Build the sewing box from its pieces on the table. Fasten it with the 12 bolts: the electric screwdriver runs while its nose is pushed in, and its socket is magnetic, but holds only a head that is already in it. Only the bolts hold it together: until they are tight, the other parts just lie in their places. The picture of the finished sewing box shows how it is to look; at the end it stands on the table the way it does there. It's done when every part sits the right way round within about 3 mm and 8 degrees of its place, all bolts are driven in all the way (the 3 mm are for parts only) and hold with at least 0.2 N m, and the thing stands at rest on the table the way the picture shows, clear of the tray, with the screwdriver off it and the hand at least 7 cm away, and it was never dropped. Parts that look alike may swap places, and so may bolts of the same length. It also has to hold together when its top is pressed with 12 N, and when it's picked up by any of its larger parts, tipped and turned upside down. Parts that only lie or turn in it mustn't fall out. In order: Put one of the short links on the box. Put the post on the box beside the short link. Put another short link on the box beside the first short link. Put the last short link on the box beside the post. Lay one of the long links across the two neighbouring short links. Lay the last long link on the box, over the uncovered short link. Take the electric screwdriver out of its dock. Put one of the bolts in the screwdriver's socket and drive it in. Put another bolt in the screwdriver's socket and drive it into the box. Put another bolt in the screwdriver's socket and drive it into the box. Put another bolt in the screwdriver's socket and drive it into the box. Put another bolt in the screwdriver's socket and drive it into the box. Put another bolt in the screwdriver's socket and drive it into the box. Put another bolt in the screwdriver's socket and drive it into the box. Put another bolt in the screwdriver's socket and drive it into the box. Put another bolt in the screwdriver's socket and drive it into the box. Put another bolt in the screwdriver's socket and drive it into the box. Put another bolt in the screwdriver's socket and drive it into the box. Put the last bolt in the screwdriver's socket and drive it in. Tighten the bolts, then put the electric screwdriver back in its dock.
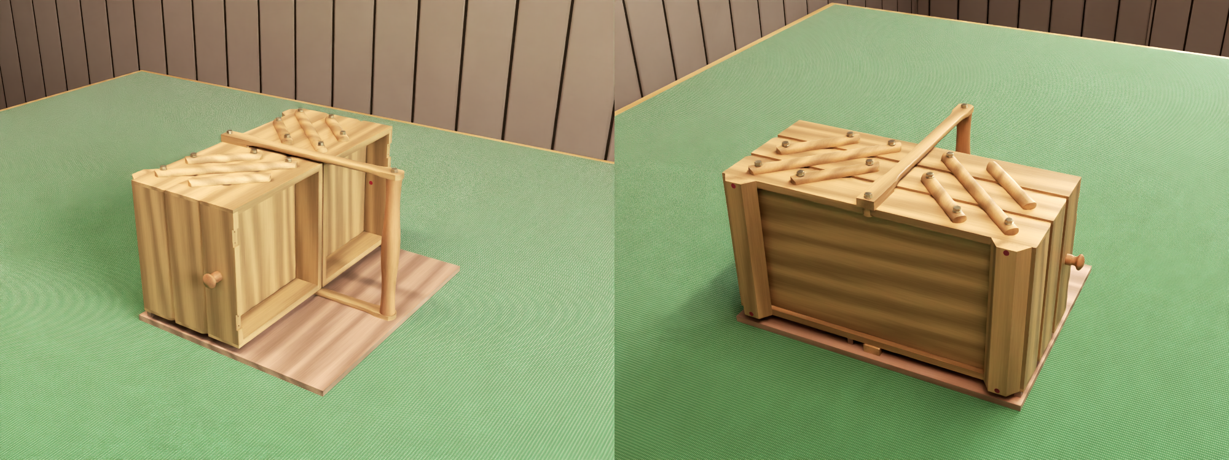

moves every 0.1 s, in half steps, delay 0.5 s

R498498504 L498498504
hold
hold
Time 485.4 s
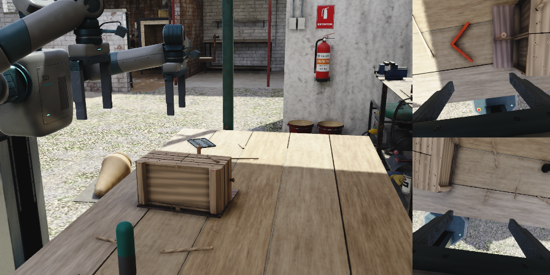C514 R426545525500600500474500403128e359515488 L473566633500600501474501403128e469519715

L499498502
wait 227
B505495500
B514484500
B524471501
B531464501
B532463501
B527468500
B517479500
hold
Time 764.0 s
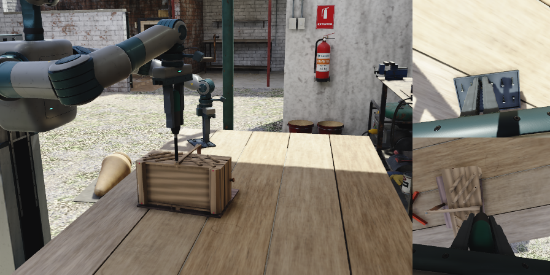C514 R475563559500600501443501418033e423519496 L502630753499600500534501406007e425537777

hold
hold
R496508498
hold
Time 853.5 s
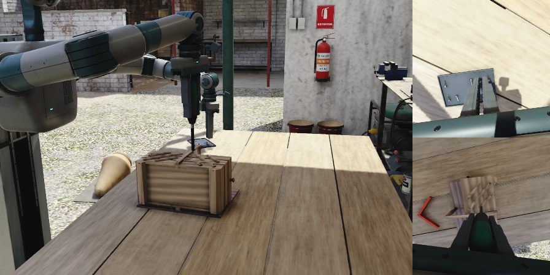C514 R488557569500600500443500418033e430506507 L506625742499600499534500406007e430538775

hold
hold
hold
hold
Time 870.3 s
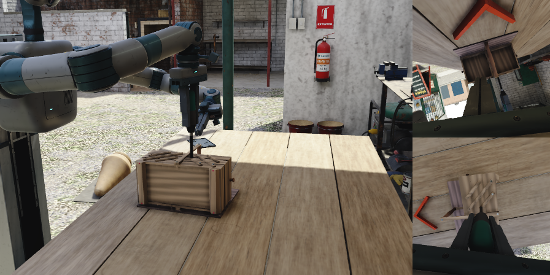C514 R486565570501600500443500418033e431513507 L491591643474526407595490471002e444556759

L494496484
hold
L496498498
hold
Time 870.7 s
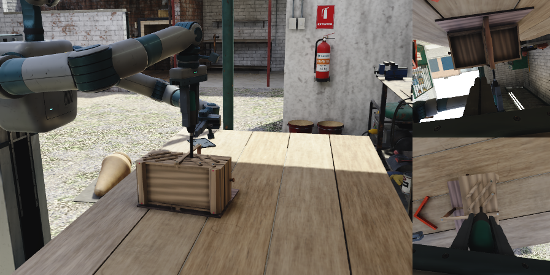C514 R486565570501600500443501418033e431514507 L488587624474507404597500474002e448566751

hold
hold
hold
hold
hold
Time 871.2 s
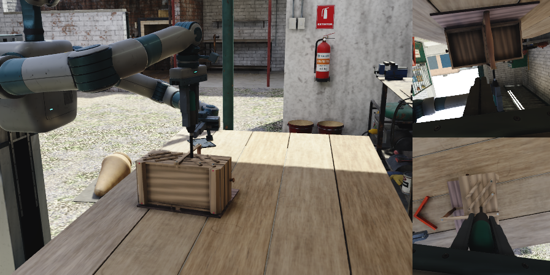C514 R486565570501600500443500418033e431514507 L487587624474507404597500474002e448566750

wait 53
R498492499e501490503
R498466499e497462505
R498444517
R498430546
R496434582
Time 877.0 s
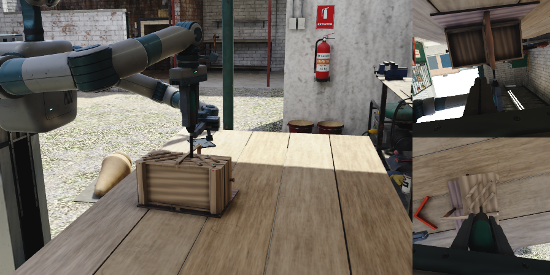C514 R486565570501600500443500418033e431514507 L487587624474507404597500474002e448566750

R497452612
R500470629
R501480636e547476605
R501482636
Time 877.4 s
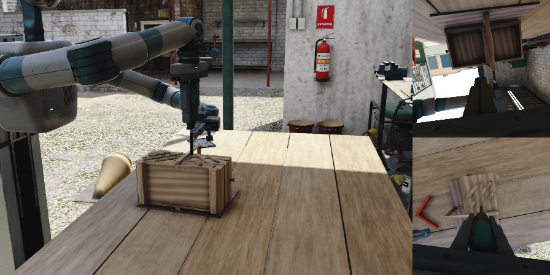C514 R487557573500600500443500418033e431507509 L487587623474507404597500474002e448566750

R499482635
R499484635
R498486632
R499496613
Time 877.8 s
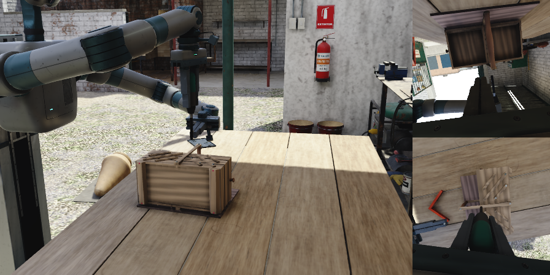C514 R487553591500600500443500418033e438502523 L487587624474507404597500474002e448566750

R498514581
R498520546
R498516519
R497506505
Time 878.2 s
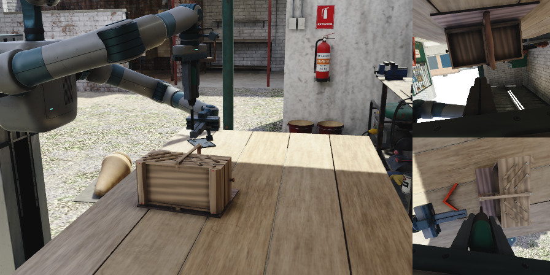C514 R487550616500600500443500418033e444499541 L487587624474507404597500474002e448566750

hold
hold
hold
hold
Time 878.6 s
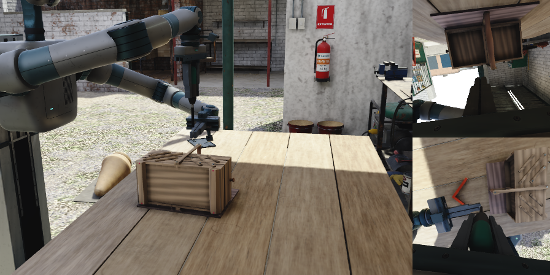C514 R488553624500600500443500418033e446500550 L487587624474507404597500474002e448566750

hold
hold
hold
hold
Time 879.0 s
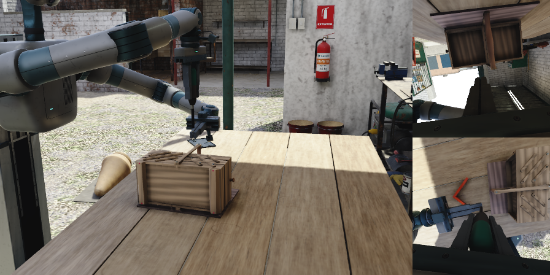C514 R488554624500600500443500418033e446500550 L487587624474507404597500474002e448566750

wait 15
R496500498
R496508498
R495514497
R496516498
R496516498
R496516498
R496516498
R495516497
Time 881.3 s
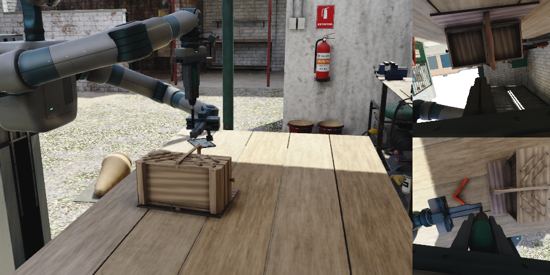C514 R487554624500600500443500418033e447501550 L487587624474507404597500474002e448566750

R497512496
hold
R498508499
R497506501
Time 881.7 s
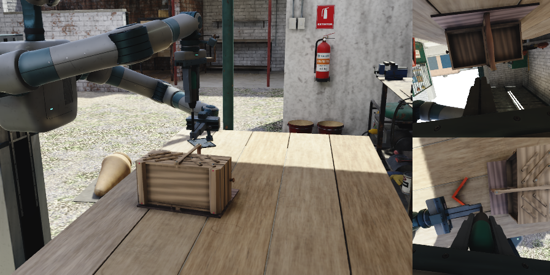C514 R487557624500600500443500418033e447502550 L487588624474508404597500474002e448566750

R496506503
R496504500
hold
R495500497
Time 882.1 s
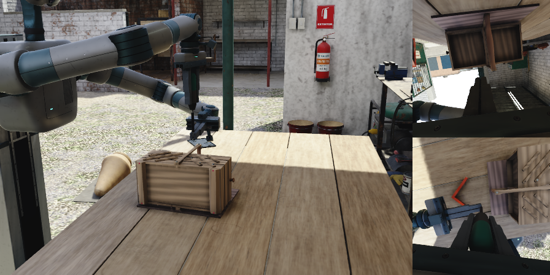C514 R487558624500600501443501418033e447503549 L487588624474508404597500474002e448566750

R496496498
R496490498
R496490498
hold
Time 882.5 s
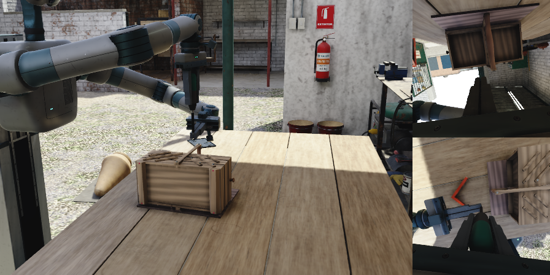C514 R487558624501600500443500418033e447503550 L487588624474508404596500474002e448566750

hold
hold
hold
hold
